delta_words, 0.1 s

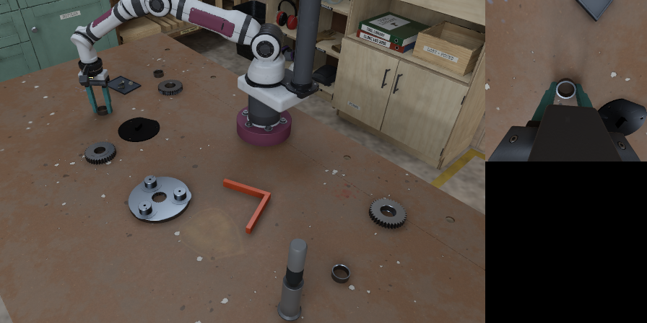R -462 743 1142, 0 100 0, 100 0 -7, 37. Camera 758, 0 65 76, 100 0 0

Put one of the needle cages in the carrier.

R right 4 up 11 near 5 ccw 1 close 37
